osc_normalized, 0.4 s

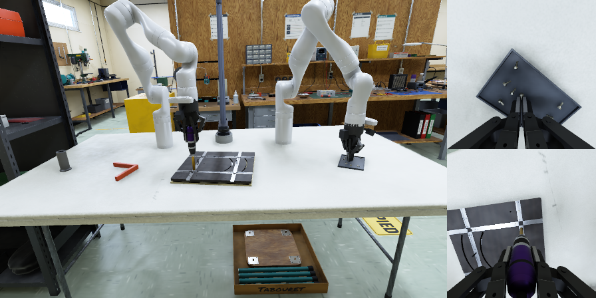R 441 -116 164, 1 0 -100, -27 -96 0, 31. L 362 554 28, 0 0 -100, 98 18 0, 1. Camera 1373 41 430, -94 -3 -33, -2 100 -4

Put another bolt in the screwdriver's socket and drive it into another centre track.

[0.000, 0.000, 0.000, 0.000, 0.000, 0.000, 0.51, 0.000, 0.000, 0.000, 0.000, 0.000, 0.000, 1.00]
